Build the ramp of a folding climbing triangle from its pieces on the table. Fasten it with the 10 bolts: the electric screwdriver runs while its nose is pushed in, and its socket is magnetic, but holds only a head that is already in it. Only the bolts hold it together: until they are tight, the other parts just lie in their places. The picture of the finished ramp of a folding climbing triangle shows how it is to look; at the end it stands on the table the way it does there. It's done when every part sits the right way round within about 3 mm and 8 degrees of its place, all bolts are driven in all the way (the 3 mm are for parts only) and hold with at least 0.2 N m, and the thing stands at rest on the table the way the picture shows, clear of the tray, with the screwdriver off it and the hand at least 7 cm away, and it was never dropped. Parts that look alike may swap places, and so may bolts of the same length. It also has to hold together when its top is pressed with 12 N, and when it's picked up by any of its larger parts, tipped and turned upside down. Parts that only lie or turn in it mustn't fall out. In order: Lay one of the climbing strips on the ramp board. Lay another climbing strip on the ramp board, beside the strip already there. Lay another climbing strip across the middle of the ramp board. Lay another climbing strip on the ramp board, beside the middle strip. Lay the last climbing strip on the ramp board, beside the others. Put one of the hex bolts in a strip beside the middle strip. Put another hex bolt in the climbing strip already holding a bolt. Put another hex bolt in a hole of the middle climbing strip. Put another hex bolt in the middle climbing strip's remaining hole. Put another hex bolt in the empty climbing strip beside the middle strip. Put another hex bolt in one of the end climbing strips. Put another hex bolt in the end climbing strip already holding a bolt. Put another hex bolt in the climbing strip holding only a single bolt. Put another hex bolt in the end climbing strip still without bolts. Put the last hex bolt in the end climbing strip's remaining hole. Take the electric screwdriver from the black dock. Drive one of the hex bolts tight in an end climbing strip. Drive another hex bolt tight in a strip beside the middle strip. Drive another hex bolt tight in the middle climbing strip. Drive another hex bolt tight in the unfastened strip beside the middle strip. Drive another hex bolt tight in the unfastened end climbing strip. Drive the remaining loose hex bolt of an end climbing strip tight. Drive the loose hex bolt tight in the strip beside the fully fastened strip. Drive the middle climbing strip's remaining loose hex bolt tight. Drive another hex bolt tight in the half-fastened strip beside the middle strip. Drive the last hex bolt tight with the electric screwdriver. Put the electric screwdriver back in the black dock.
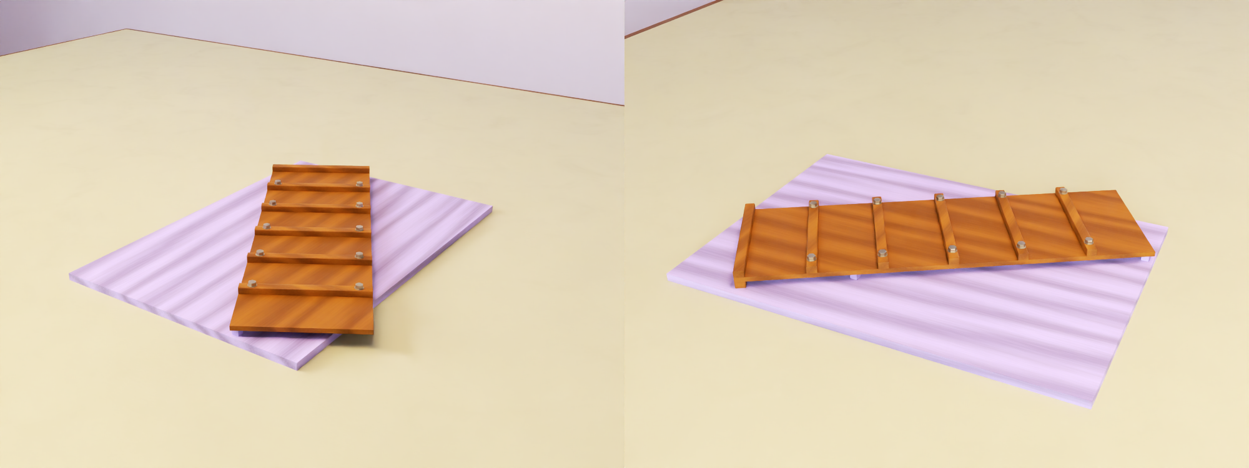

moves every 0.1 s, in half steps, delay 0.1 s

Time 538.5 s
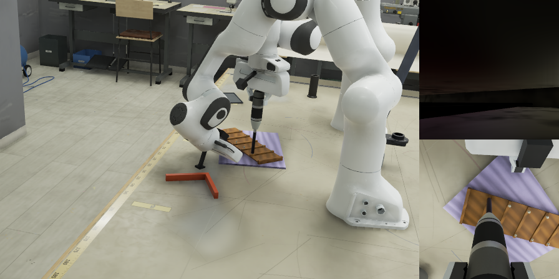C523 R548629645500600501428500569037e625524717 L525675644555565553430500572000e560542600

R502508499
hold
hold
R500508500
hold
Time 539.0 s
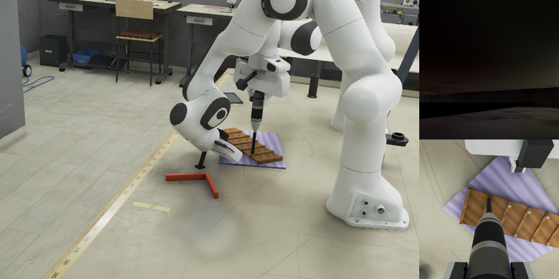C523 R548629644500600501428499569037e625524717 L525675644555565553430500572000e560542600

R501510502
hold
hold
hold
hold
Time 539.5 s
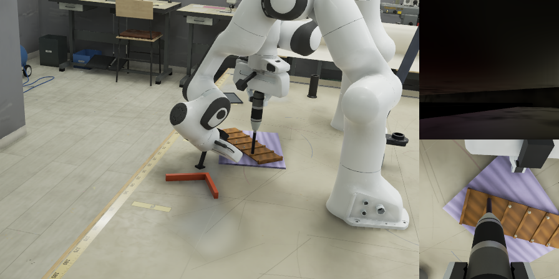C523 R548630644500600501428500569037e625524717 L525675644555565553430500572000e560542600

hold
hold
hold
hold
hold
